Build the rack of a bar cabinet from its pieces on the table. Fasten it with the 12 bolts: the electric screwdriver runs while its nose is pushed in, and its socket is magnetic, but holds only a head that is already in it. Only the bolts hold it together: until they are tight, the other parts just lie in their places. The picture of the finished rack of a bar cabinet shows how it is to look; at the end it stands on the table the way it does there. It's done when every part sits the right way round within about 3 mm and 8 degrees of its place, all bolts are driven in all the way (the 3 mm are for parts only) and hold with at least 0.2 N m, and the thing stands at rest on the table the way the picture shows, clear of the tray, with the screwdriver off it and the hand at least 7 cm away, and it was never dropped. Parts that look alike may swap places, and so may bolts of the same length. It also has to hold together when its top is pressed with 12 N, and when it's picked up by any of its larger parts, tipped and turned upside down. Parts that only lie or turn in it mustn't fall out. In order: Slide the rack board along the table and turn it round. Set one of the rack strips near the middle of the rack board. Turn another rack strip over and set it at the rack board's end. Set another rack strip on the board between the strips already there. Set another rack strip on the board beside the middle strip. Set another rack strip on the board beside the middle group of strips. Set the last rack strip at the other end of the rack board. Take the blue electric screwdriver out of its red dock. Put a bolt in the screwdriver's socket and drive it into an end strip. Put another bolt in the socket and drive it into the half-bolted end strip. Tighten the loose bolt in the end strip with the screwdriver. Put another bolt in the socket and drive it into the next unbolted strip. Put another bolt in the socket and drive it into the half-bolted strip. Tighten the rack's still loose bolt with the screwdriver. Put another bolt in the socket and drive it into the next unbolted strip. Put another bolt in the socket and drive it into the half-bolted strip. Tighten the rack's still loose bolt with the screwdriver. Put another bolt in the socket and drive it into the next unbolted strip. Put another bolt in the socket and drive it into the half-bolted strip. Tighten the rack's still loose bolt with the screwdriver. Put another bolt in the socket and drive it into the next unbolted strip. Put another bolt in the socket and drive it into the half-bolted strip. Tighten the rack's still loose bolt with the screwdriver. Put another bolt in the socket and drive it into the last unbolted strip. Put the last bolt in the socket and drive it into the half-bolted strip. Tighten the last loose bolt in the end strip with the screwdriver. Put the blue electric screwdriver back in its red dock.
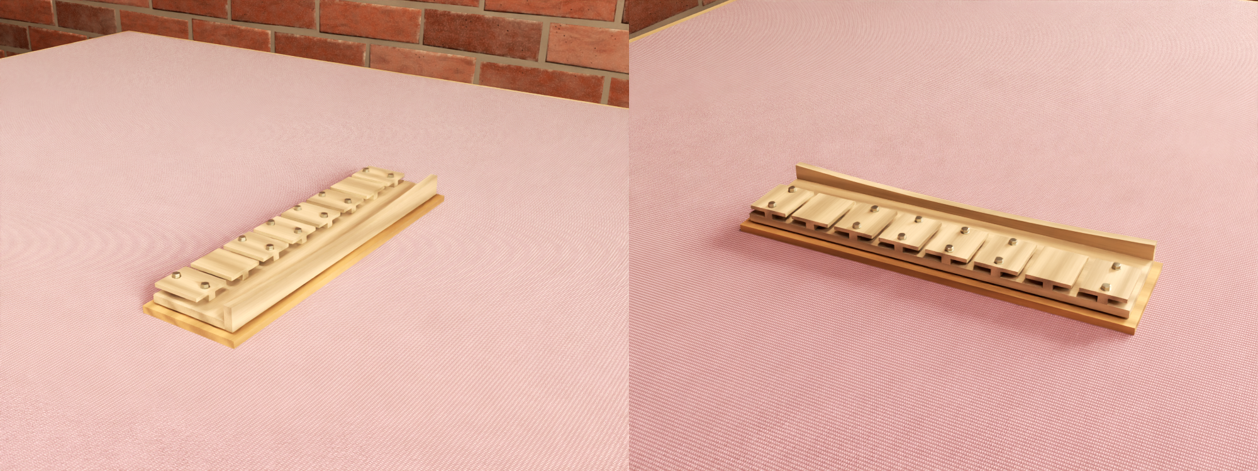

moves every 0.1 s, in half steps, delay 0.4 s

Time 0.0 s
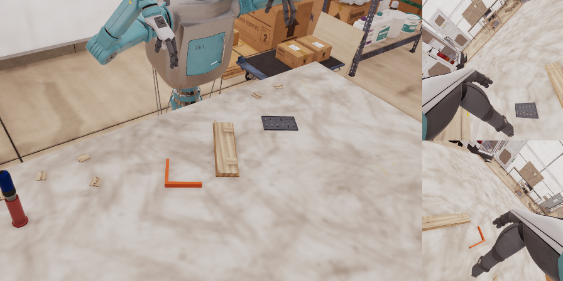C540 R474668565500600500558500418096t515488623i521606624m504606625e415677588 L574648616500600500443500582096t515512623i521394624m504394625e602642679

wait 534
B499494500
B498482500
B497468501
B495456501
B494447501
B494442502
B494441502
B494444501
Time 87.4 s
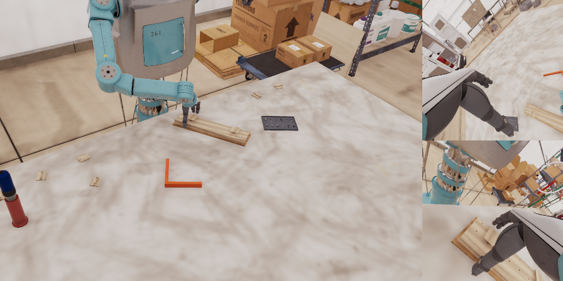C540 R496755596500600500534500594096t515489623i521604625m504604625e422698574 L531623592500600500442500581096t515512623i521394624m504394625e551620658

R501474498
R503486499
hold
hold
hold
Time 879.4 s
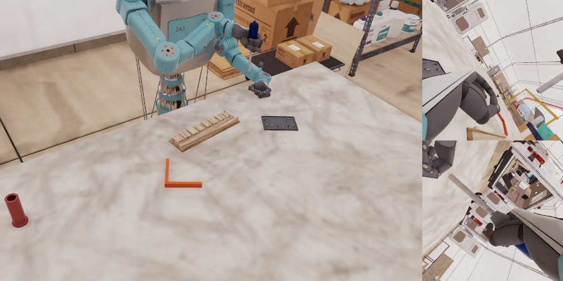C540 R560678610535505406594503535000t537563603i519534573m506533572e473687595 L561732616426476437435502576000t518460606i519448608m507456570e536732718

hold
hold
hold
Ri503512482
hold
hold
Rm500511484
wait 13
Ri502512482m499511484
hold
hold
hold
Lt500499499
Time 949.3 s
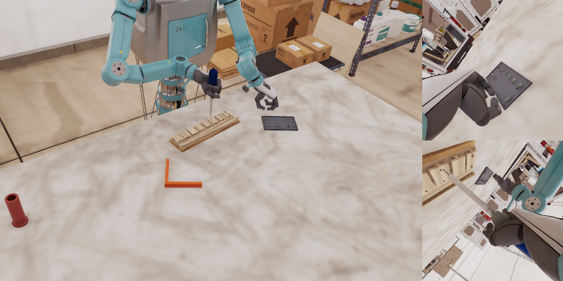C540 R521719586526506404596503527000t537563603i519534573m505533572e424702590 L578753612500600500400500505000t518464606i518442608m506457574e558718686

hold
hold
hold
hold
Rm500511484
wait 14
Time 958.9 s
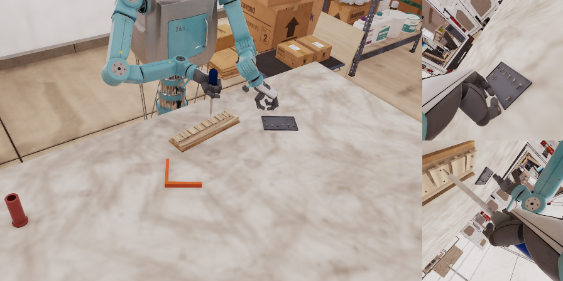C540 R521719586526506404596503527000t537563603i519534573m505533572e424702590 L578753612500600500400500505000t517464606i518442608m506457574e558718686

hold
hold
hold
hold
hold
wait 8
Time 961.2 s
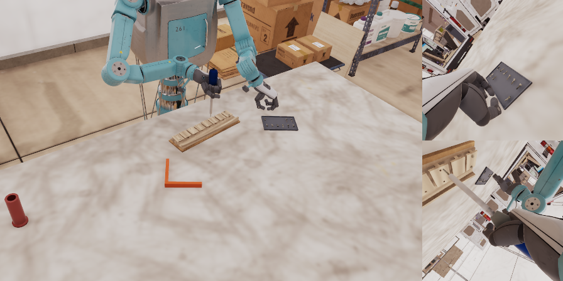C540 R521719586526506404596503527000t537563603i519534573m505533572e424702590 L578753612500600500400500505000t518464606i518442608m506457574e558718686

hold
hold
hold
hold
Rm500511484
hold
hold
hold
Rm501511485
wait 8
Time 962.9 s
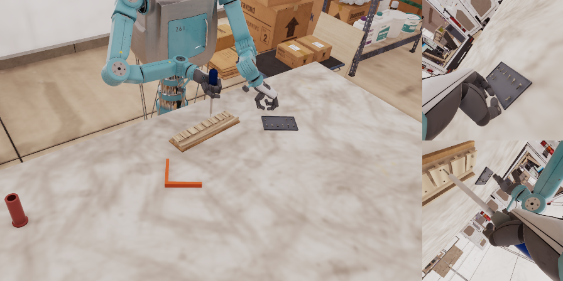C540 R521719586526506404596503527000t537563603i519534573m506533572e424702590 L578753612500600500400500505000t518464606i518442608m506457574e558718686

hold
hold
hold
Rm500511484
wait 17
R500500496
R503500490
R503500490m499511485
hold
R501502498
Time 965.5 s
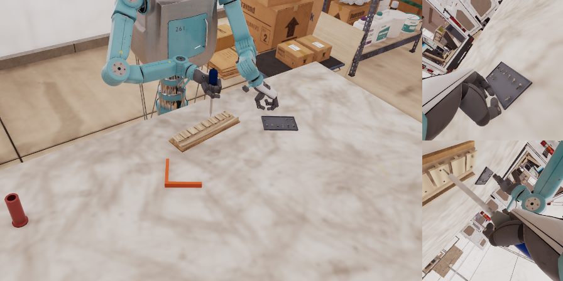C540 R521719586526506404596503527000t537563603i519534573m506533572e424702590 L578753612500600500400500505000t518464606i518442608m506457574e558718686

R500502500
R499502502
R499502502m500511485
R500504500
hold
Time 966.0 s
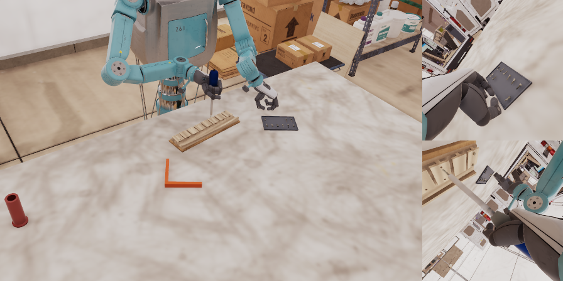C540 R522719585526506404596503527000t537563603i519534573m505533572e424701590 L578753612500600500400500505000t518464606i518442608m506457574e558718686

Rm501511485
R499500502
R499502502
hold
R500502500i503512481
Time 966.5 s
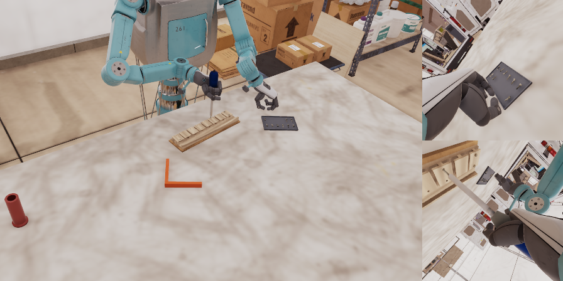C540 R522721585526506404596503527000t537563603i519534573m505533572e424702590 L578753612500600500400500505000t518464606i518442608m506457574e558718686

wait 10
Rm500511484
R502498501i502512482
R502496501
R500494500
R499492502
R498490508
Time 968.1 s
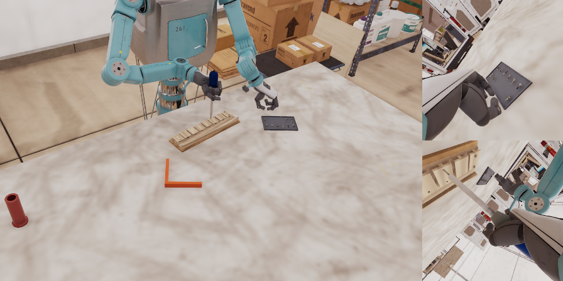C540 R522721585526506404596503527000t537563603i520534573m506533572e424702590 L578753612500600500400500505000t518464606i518442608m506457574e558718686

R497492510
R499496506m500511485
hold
hold
hold
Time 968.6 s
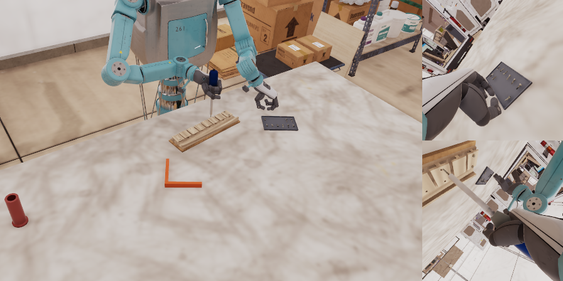C540 R522719586526506404596503527000t537563603i519534573m506533572e424702590 L578753612500600500400500505000t518464606i518442608m506457574e558718686

hold
hold
hold
hold
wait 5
Ri503513482
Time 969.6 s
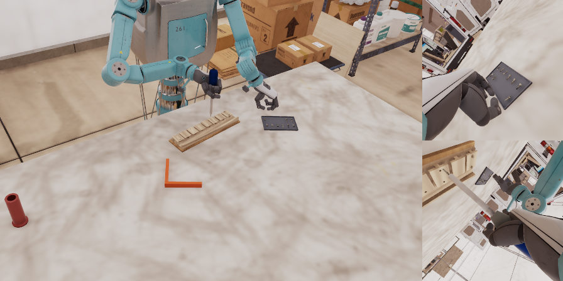C540 R521719586526506404596503527000t537563603i519534573m505533572e424702590 L578753612500600500400500505000t517464606i518442608m506457574e558718686

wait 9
Ri502513483
hold
hold
hold
hold
hold
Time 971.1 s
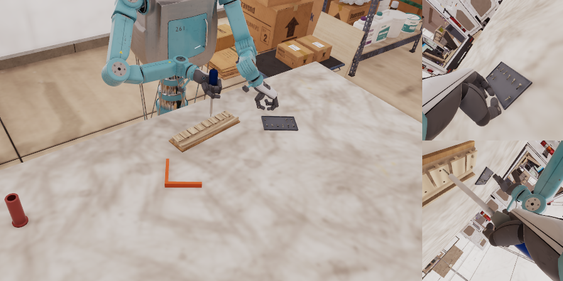C540 R521719586526506404596503527000t537563603i519534573m505533572e424702590 L578753612500600500400500505000t517464606i518442608m506457574e558718686

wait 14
Ri503512482
hold
hold
hold
hold
hold
hold
hold
hold
Ri502513482
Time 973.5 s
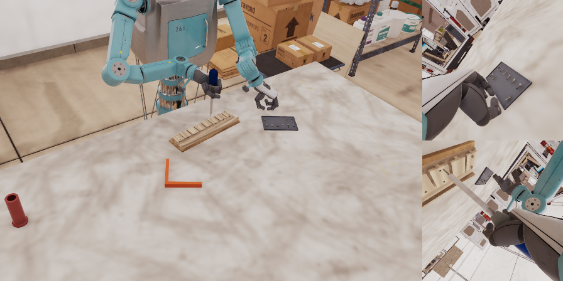C540 R521719586526506404596503527000t537563603i520534573m505533572e424702590 L578753612500600500400500505000t518464606i518442608m506457574e558718686

hold
hold
hold
hold
hold
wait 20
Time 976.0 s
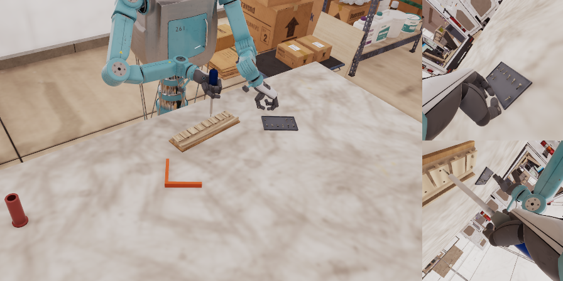C540 R521719586526506404596503527000t537563603i519534573m505533572e424702590 L578753612500600500400500505000t518464606i518442608m506457574e558718686

hold
hold
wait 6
Ri503512482
hold
hold
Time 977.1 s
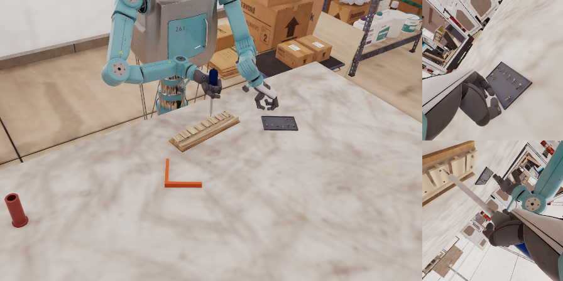C540 R521719586526506404596503527000t537563603i519534573m505533572e424702590 L578753612500600500400500505000t517464606i518442608m506457574e558718686

hold
hold
hold
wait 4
Ri502512482
hold
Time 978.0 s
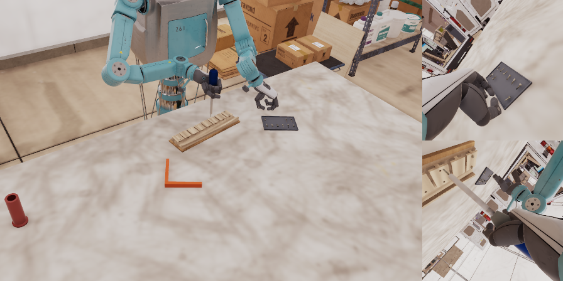C540 R521719586526506404596503527000t537563603i519534573m505533572e424702590 L578753612500600500400500505000t517464606i518442608m506457574e558718686

hold
hold
hold
hold
hold
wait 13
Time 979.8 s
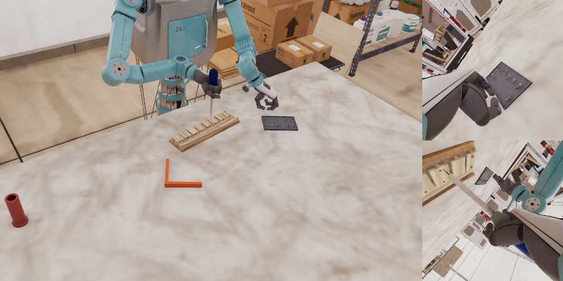C540 R521719586526506404596503527000t537563603i519534573m505533572e424702590 L578753612500600500400500505000t517464606i518442608m506457574e558718686

hold
hold
hold
Rm500511484
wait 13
R503500495
R504500489
R503500490
R502502497
hold
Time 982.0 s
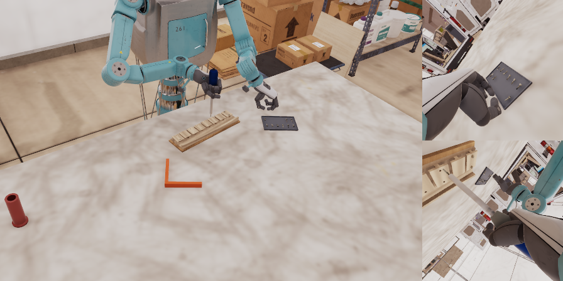C540 R522719586526506404596503527000t537563603i519534573m505533572e424702590 L578753612500600500400500505000t517464606i518442608m506457574e558718686

R500502500
R500502500
R499502502
R499502502e504496497
R499502502
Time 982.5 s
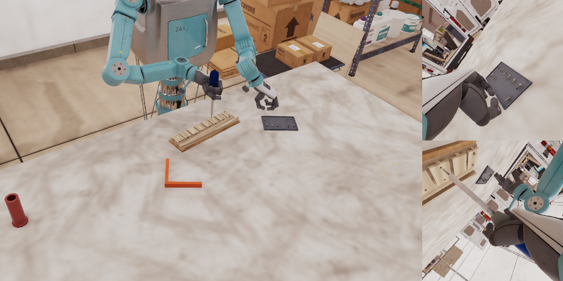C540 R522720585526506404596503527000t537563603i519534573m505533572e424702590 L578753612500600500400500505000t517464606i518442608m506457574e558718686

R500502500
hold
R500502500
hold
hold
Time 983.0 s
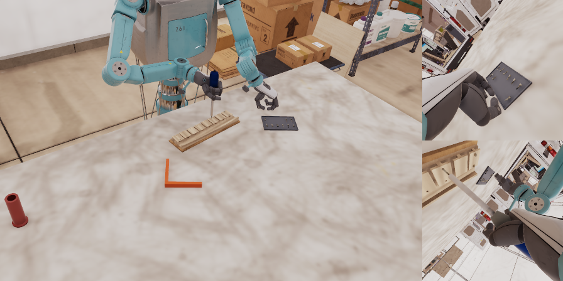C540 R522721585526506404596503527000t537563603i519534573m505533572e425701590 L578753612500600500400500505000t517464606i518442608m506457574e558718686

hold
hold
hold
hold
hold
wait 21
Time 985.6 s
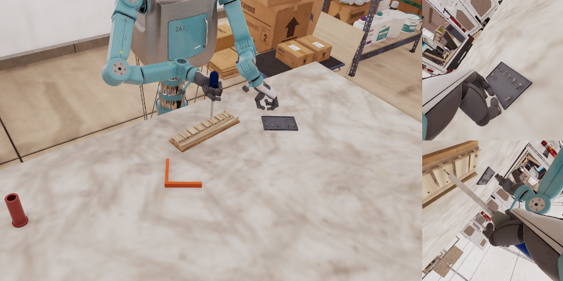C540 R522721585526506404596503527000t537563603i519534573m505533572e425702590 L578753612500600500400500505000t518464606i518442608m506457574e558718686

hold
Rm501511485
hold
hold
hold
Rm500511485
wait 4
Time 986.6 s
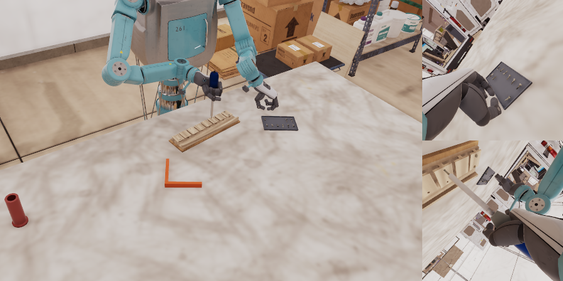C540 R522721585526506404596503527000t537563603i519534573m506533572e425702590 L578753612500600500400500505000t518464606i518442608m506457574e558718686

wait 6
Rm500511485
hold
hold
hold
hold
hold
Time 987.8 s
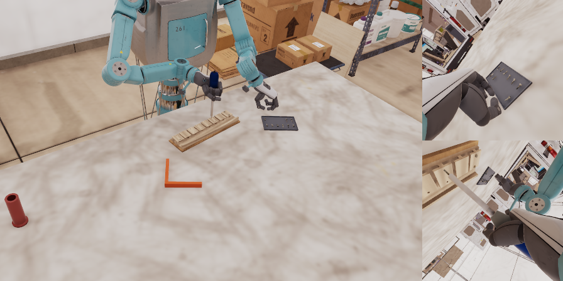C540 R522721585526506404596503527000t537563603i519534573m506533572e425702590 L578753612500600500400500505000t518464606i518442608m506457574e558718686

Rm499511484
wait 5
Rm500511484
hold
hold
Rm501511485
hold
hold
hold
hold
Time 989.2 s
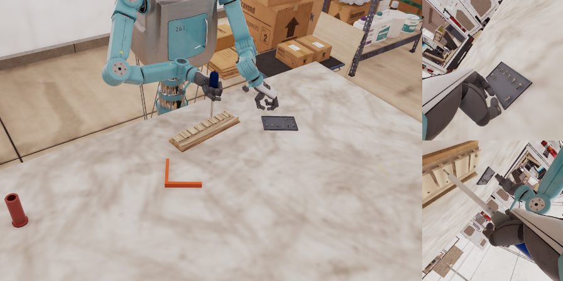C540 R522721585526506404596503527000t537563603i519534573m505533572e425702590 L578753612500600500400500505000t518464606i518442608m506457574e558718686

hold
hold
hold
Rm500511484
hold
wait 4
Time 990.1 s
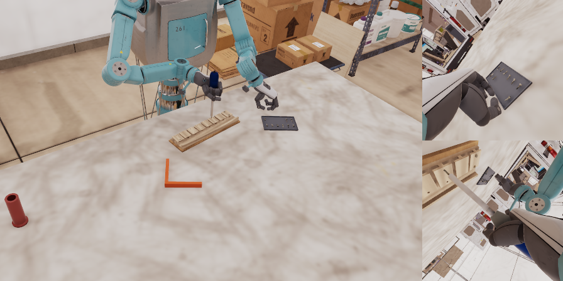C540 R522721585526506404596503527000t537563603i519534573m506533572e425702590 L578753612500600500400500505000t517464606i518442608m506457574e558718686

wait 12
R500500500
R502502501
R502504501
R502504501
R500504500
hold
R499502502
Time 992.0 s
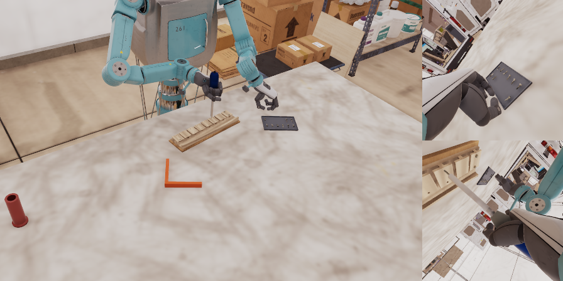C540 R522722585526506404596503527000t537563603i519534573m506533572e425702590 L578753612500600500400500505000t518464606i518442608m506457574e558718686

R499502502
Ri503512482
R500502500
hold
R500504500
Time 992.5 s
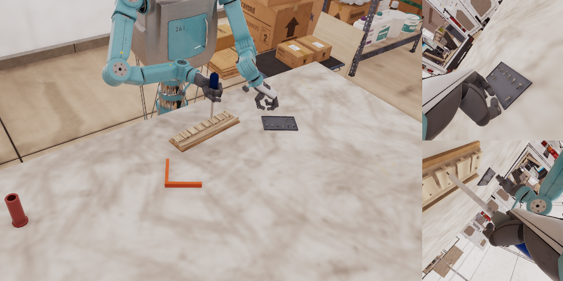C540 R522723585526506404596503527000t537563603i519534573m506533572e425702591 L578753612500600500400500505000t518464606i518442608m506457574e558718686

Rm499511484
R500506500
R500508500
hold
R499508502
Rm500511484
R499508502
Rm501511485
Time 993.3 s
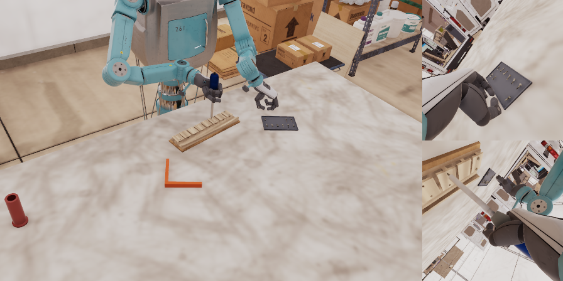C540 R522723585526506404596503527000t537563603i520534573m505533572e425703591 L578753612500600500400500505000t518464606i518442608m506457574e558718686

hold
hold
Ri502512482
hold
hold
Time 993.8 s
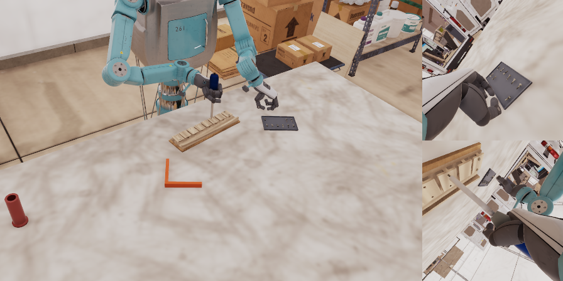C540 R522724585526506404596503527000t537563603i520534573m505533572e425703591 L578753612500600500400500505000t518464606i518442608m506457574e558718686

hold
hold
hold
hold
R499502502
